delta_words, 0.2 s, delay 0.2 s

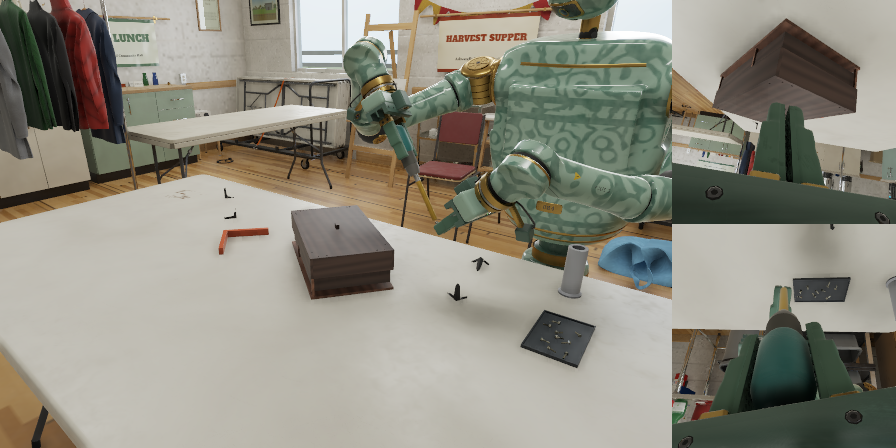R 136 193 876, 37 82 -44, 54 19 82, 34. L 201 321 797, -47 68 56, -77 0 -63, 2. Base. Camera 515, 0 36 93, 100 1 0

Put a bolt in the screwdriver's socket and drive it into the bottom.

R up 1 tipaway 0 close 10 L left 3 up 3 away 4 close 2 B500500500
